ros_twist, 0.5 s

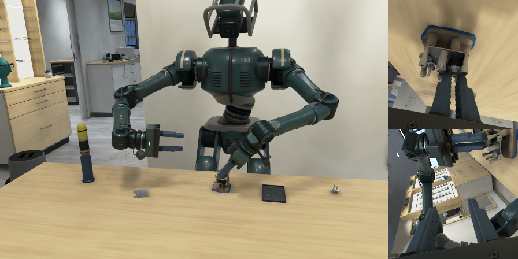R 473 -152 165, -28 95 -11, -6 -13 -99, 41. L 499 4 66, -7 -65 -76, 100 -10 -1, 8. Base. Camera 1529 118 530, -94 -19 -28, -19 98 -3

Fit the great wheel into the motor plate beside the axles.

right_twist: {linear: {x: 0.000, y: 0.000, z: 0.000}, angular: {x: 0.00, y: 0.00, z: 0.00}}
right_gripper: {position: 0.041}
left_twist: {linear: {x: 0.000, y: 0.000, z: 0.000}, angular: {x: 0.00, y: 0.00, z: 0.00}}
left_gripper: {position: 0.023}
cmd_vel: {linear: {x: 0.000, y: 0.000}, angular: {z: 0.000}}
